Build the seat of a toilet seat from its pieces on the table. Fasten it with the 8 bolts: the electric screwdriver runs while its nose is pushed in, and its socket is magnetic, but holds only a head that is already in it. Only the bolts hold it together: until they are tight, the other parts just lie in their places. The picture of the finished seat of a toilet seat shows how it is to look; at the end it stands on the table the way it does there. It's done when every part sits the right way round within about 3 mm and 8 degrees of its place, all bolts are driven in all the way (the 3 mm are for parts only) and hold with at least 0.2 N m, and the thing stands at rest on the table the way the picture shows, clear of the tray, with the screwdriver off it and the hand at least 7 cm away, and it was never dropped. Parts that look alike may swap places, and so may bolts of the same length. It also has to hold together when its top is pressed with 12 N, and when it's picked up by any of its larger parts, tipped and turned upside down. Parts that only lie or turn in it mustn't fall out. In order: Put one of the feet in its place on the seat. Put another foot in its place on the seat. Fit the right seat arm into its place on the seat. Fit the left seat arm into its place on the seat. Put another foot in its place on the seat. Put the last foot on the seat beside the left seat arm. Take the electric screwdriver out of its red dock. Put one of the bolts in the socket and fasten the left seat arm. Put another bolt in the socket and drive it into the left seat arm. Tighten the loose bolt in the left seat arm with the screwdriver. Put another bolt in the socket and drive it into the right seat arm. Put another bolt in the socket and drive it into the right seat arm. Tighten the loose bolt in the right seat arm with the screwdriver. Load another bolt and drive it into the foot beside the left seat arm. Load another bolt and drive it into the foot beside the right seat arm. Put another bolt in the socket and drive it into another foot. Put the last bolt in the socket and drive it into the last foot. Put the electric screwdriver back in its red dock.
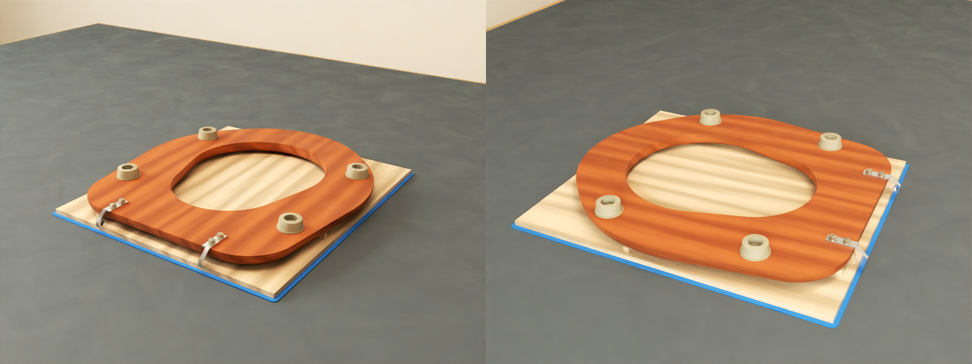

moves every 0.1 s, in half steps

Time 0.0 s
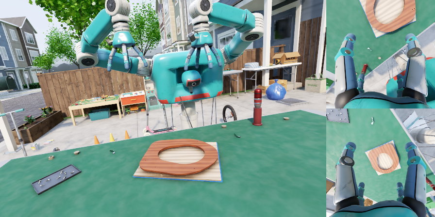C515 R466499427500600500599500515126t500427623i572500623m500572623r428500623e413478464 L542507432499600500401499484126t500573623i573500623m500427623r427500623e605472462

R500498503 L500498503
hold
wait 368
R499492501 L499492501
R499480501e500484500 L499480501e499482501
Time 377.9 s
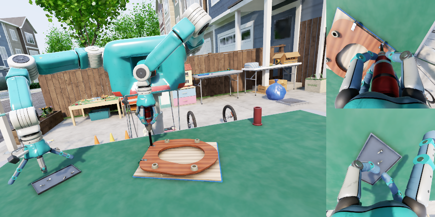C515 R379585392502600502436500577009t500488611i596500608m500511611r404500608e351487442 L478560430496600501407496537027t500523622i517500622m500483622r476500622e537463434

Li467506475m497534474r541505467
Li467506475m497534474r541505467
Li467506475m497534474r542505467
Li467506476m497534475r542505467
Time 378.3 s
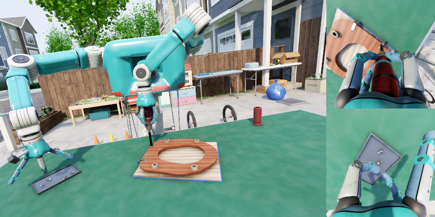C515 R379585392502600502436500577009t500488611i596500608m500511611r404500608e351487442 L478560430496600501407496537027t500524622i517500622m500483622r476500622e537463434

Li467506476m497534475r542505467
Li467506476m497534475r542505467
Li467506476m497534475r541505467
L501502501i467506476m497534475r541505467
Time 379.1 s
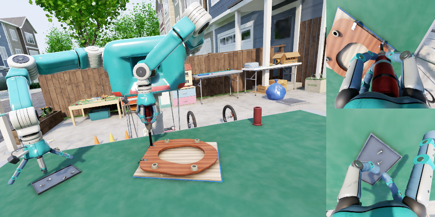C515 R379585392502600502436500577009t500488611i596500608m500511611r404500608e351487442 L478559430496600501407496537028t500524622i517500622m500483622r476500622e538462435

L501480501i467506476m497534474r542505467
L500480503i467506476m497534474r542505467
L500486503i467506476m497534474r542505467
Li467506476m497534474r542505467
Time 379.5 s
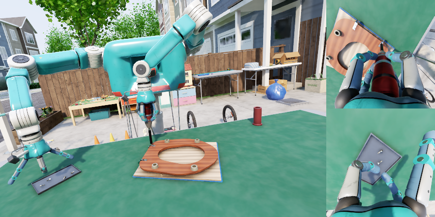C515 R379585392502600502436500577009t500488611i596500608m500511611r404500608e351487442 L478556431496600501407496537028t500524622i517500622m500483622r476500622e538461435

Li467506476m497534474r542505467
Li467506476m497534474r542505467
Li467506476m497534474r542505467
Li467506476m497534474r542505467
Li467506476m497534474r542505467
Li467506476m497534475r542505467
Li467506476m497534475r542505467
Li467506476m497534474r542505467
Li467506476m497534474r542505467
Li467506476m497534475r542505467
Li467506476m497534475r542505467
Li467506476m497534475r542505467
Li467506476m497534475r542505467
Li467506476m497534475r542505467
Li467506476m497534475r542505467
Li467506476m497534475r542505467
Li467506476m497534475r542505467
Li467506476m497534474r542505467
Li467506476m497534474r542505467
Li467506476m497534475r542505467
Li467506476m497534475r542505467
Li467506476m497534475r542505467
Li467506476m497534474r542505467
Li467506476m497534474r542505467
Li467506476m497534475r542505467
Li467506476m497534475r542505467
Li467506476m497534475r542505467
Li467506476m497534474r542505467
Li467506476m497534474r542505467
Li467506477m497534475r542505467
Li467506477m497534475r542505467
Li467506476m497534475r542505467
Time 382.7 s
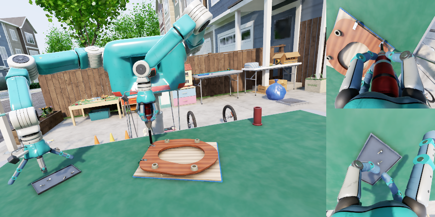C515 R379585392502600502436500577009t500488611i596500608m500511611r404500608e351487442 L478556430496600501407496537028t500524622i517500622m500483622r476500622e538461435

Li467506476m497534475r541505467
Li467506476m497534475r541505467
Li467506476m497534475r541505467
Li467506476m497534475r541505467
Li467506476m497534475r541505467
Li467506476m497534475r541505467
Li467506476m497534475r541505467
Li467506476m497534475r541505467
Li467506476m497534475r541505467
Li467506476m497534475r541505467
Li467506476m497534475r541505467
Li467506476m497534475r541505467
Li467506476m496534475r541505467
Li467506476m496534475r541505467
Li467506476m496534475r541505467
R500500503 L499490501i467506476m496534475r541505467
R500506500 L499480501i467506476m496534475r541505467
R499514501500498500500 L500470500i467506476m496534475r541505467
R500524503500496500500 L500462500i467506476m496534475r541505467
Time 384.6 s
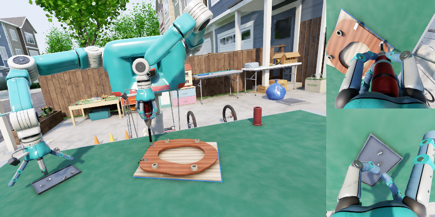C515 R379587392502600502436500577009t500488611i596500608m500511611r404500608e351488441 L478553430496600501407496537028t500524622i517500622m500483622r476500622e539459435

R502528504500494500500 L500464503i467506476m496534475r541505467
R500528503 L500476503i467506476m496534475r541505467
R500524503 L500486503i467506476m496534475r541505467
R501516501 Li467506476m496534475r541505467
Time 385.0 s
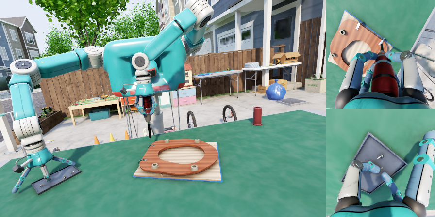C515 R379594393502600502434499575009t500488611i596500608m500511611r404500608e353493440 L478549430496600501407496537028t500524622i517500622m500483622r476500622e540456436

R501510501497498500500 Li467506476m496534475r541505467
R499506501 Li467506476m496534475r541505467
R499502501500500500500 Li467506476m496534475r541505467
Li467506476m496534475r541505467
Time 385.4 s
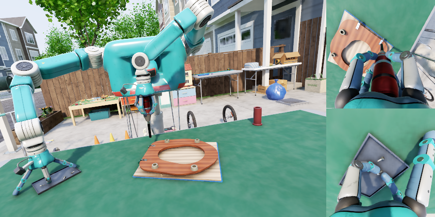C515 R379596392502600501433500574008t500489611i596500608m500511611r404500608e354494440 L478549431496600501407496537028t500524622i517500622m500483622r476500622e540456436

Li467506476m496534475r541505467
Rt500503501m500497501 Li467506476m496534475r541505467
Rt500504501m500496501 Li467506476m496534475r541505467
Rt500504501m500496501 Li467506476m496534475r541505467
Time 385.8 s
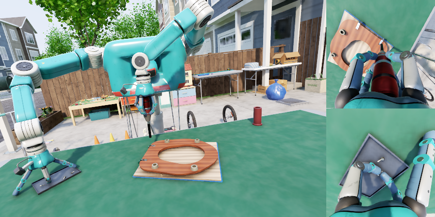C515 R379596392502600501433500574002t500492611i596500608m500508611r404500608e354494440 L478549431496600501407496537028t500524622i517500622m500483622r476500622e540456436

Rt500504501m500496501 Li467506476m496534475r541505467
Rt500504501m500496501 Li467506476m496534475r541505467
Rt500501499m500498498r501500501 Li467506476m496534475r541505467
Rt500502497i497500502m500496496r504500503 Li467506476m496534475r541505467
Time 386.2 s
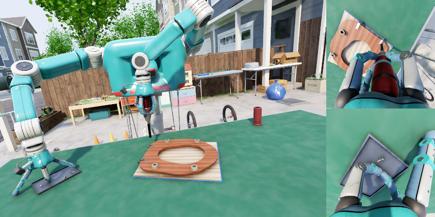C515 R379596392502600501433500574000t500495611i596500608m500506611r404500608e354494440 L478549431496600501407496537028t500524622i517500622m500483622r476500622e540456436

Ri496500504r505500504 Li467506476m496534475r541505467
Rt500504498i495500504m500494497r505500504 Li467506476m496534475r541505467
Ri495500504r505500504 Li467506476m496534475r541505467
Ri495500504r505500504 Li467506476m496534475r541505467
R500498503i495500504r505500504 Li467506476m496534475r541505467
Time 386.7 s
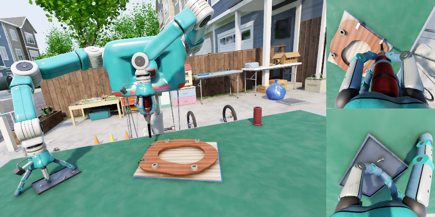C515 R379596392502600501433500574000t500495610i592500612m500506611r409500613e354494440 L478549431496600501407496537028t500524622i517500622m500483622r476500622e540456436

R500496503 Li467506476m496534475r541505467
R499490504r503500502 Li467506476m496534475r541505467
R499482504i497500502m500493495 Li467506476m496534475r541505467
R500472503t500504497i497500502m500493495r502500501 Li467506476m496534475r541505467
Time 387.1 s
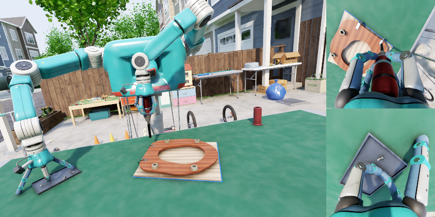C515 R379595393501600501433500574000t500495611i589500615m500506611r413500616e353493441 L478549430496600501407496537028t500524622i517500622m500483622r476500622e540456436

R500462503t500505496i497500502m500492494r504500502 Li467506476m496534475r541505467
R499460501i495500503m500491493r505500503 Li467506476m496534475r541505467
R499464501i495500503r506500503 Lt499471482i467506476m496534475r541505467
R501470501i495500503r506500503 Lt499471482i467506476m496534475r541505467
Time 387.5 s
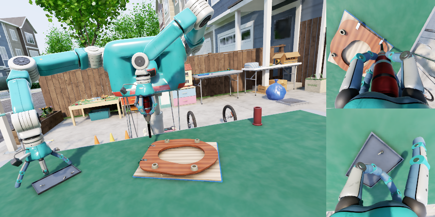C515 R379587393501600501433500574000t500495611i584500618m500505611r418500618e351488442 L478549430496600501407496537028t500524622i517500622m500483622r476500622e540456436

R500478500i495500502r506500503 Lt499471482i467506476m496534475r541505467
R500488500i496500502r505500502 Lt499471482i467506476m496534475r541505467
R499494501i496500502 Lt499471482i467506476m496534475r541505467
Ri496500502r502500501 Lt499471482i467506476m496534475r541505467
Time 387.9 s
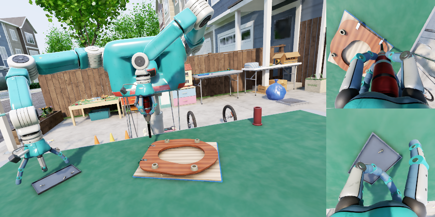C515 R379585392502600501433500574000t500495611i578500621m500505611r424500621e350487442 L478549430496600501407496537028t500524622i517500622m500483622r476500622e540456436

Lt499471482i467506476m496534475r541505467
Lt499471482i467506476m496534475r541505467
Lt499471482i467506476m496534475r541505467
Lt499471482i467506476m496534475r541505467
Lt499471482i467506476m496534475r541505467
Lt499471482i467506476m496534475r541505467
R503492503501500499500 L500494500499496501500t499471482i467506476m496534475r541505467
R506484503501502496500 L500492497502486504500t499471482i467506476m496534475r541505467
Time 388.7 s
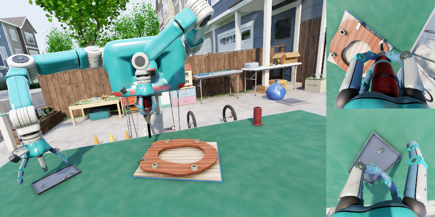C515 R379584393502600502433500574000t500495611i576500622m500505611r424500622e350487442 L478549430496600501407496536028t500524622i517500622m500483622r476500622e540456436

R514474502503506491500 L501488490503472508500t499471482i467506476m496534475r541505467
R526466508504510487500 L504484484505454513500t499471482i467506476m496534475r541505467e523492502
R539460512504514481500 L504480479508438515500t499471482i467506476m496534475r541505467
R550456514508516477500 L503476473512428519500t499471482i467506476m496534475r541505467
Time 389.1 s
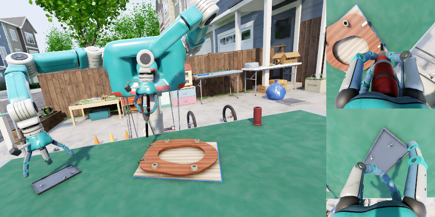C515 R385578394512599504439504579000t500495611i576500622m500505611r424500622e349484444 L478547427487599502401487504028t500524622i517500622m500483622r476500622e545455436

R558456514509516476500 L503476470515420522500t499471482i467506476m496534475r541505467
R567460513509516476500 L505476469519418523500t499471482i467506476m496534475r541505467
R570464516511518474500e501492499 L505476469523418522500t499471482i467506476m496534475r541505467
R568468518512518476500 L503476470526420522500t499471482i467506476m496534475r541505467
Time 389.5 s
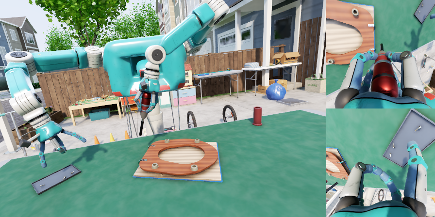C515 R402569397533594509453509588000t500495611i576500622m500505611r425500622e348482445 L478542419466594502426475437028t500523622i517500622m500482622r476500622e555455436

R568474518511516477500 L502476469529422522500t499471482i467506476m496534475r541505467
R570478519512516476500 L503474470535424522500t499471482i467506476m496534475r541505467
R571480520515516475500 L502472469537426521500t499471482i467506476m496534475r541505467
R573484522515514475500 L502474469540426521500t499471482i467506476m496534475r541505467
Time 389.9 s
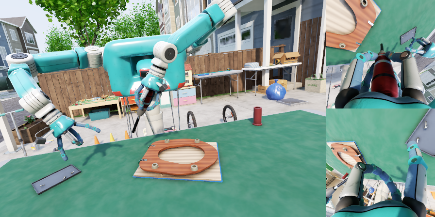C515 R416565401549587512464507593000t500495611i576500622m500505611r425500622e349484444 L478537412452588503471487405028t500523622i517500622m500483622r476500622e563457437

R573490519513514477500 L500476467543428521500t499471482i467506476m496534475r541505467
R571496518515514478500 L500476467547432523500t499471482i467506476m496534475r541505467
R566502518514512480500 L496480469549436521500t499471482i467506476m496534475r541505467
R556508517511510483500 L491486475549442518500t499471482i467506476m496534475r541505467
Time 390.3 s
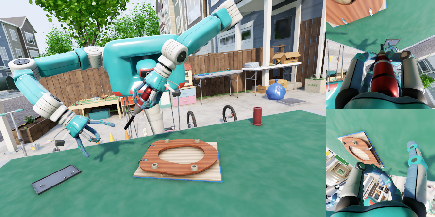C515 R434565405565575515475502597000t500495611i576500622m500505611r425500622e352490442 L477533404435576503527526407027t500523622i517500622m500483622r476500622e568462437

R540512513508508488500 L480492484540452516500t499471482i467506476m496534475r541505467
R524512509504504493500 L469506495530466512500t499471482i467506476m496534475r541505467
R513508507501502496500 L465518508520480508500t499471482i467506476m496534475r541505467
R504502504 L465522514509490503500t499471482i467506476m496534475r541505467
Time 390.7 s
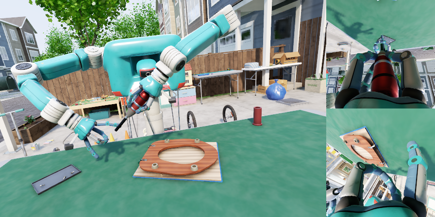C515 R439568406569571516478500598000t500495611i576500622m500505611r425500622e354495441 L470536403429570503543548423027t500523622i517500622m500483622r476500622e565467436

L472516515t499471482i467506476m496534475r541505467
L481510515500500500500t499471482i467506476m496534475r541505467
L490504510t499471482i468506476m496534475r541505467
Lt499471482i468506476m496534475r541505467
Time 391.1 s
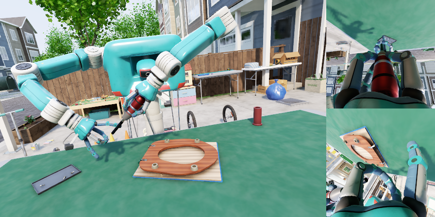C515 R439568406569571515478500598000t500495611i576500622m500505611r425500622e354495441 L467539405429570503544548424027t500523622i517500622m500483622r476500622e562469435

Lt499471482i468506476m496534475r541505467
Lt499471482i468506476m496534475r541505467
Lt499471482i468506476m496534475r541505467
Lt499471482i468506476m496534475r541505467
Lt499471482i468506476m496534475r541505467
Lt499471482i468506476m496534475r541505467
Rt500505497 Lt499471482i468506476m496534475r541505467
Lt499471482i468506476m496534475r541505467
Lt499471482i468506476m496534475r541505467
Lt499471482i468506476m496534475r541505467
Lt499471482i468506476m496534475r541505467
Lt499471482i468506476m496534475r541505467
Lt499471482i468506476m496534475r541505467
Lt499471482i468506476m496534475r541505467
Lt499471482i468506476m496534475r541505467
Lt499471482i468506476m496534475r541505467
L497498503497502500500t499471482i468506476m496534475r541505467
L494504503493506502500t499471482i468506476m496534475r541505467
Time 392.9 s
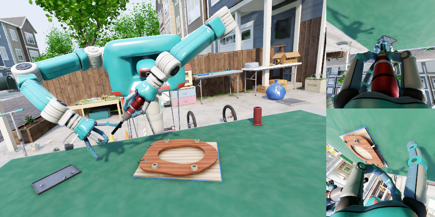C515 R439568406569571515478500598000t500495611i576500622m500506611r425500622e354495441 L466539405429570503543547423027t500523622i517500622m500483622r476500622e561469435

Rm500490492 L489510503489510500500t499471482i468506476m496534475r541505467
L486514503486512500500t499471482i468506476m496534475r541505467
L486512503487512502500t499471482i468506476m496534475r541505467
L492506503490508502500t499471482i468506476m496534475r541505467
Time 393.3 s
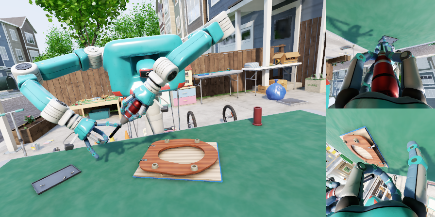C515 R439568406569571515478500598000t500495611i576500622m500506611r425500622e354495441 L464542405429570503536540416027t500523622i517500622m500483622r476500622e560473434

L497500503t499471482i468506476m496534475r541505467
Lt499471482i468506476m496534475r541505467
Lt499471482i468506476m496534475r541505467
Lt499471482i468506476m496534475r541505467
Lt499471482i468506476m496534475r541505467
Lt499471482i468506476m496534475r541505467
Lt499471482i468506476m496534475r541505467
Lt499471482i468506476m496534475r541505467
Lt499471482i468506476m496534475r541505467
Lt499471482i468506476m496533475r541505467
Lt499471482i468506476m496533475r541505467
Rt500504497 Lt499471482i468506477m496533476r541505467
L499496501t499471482i468506477m496533476r541505467
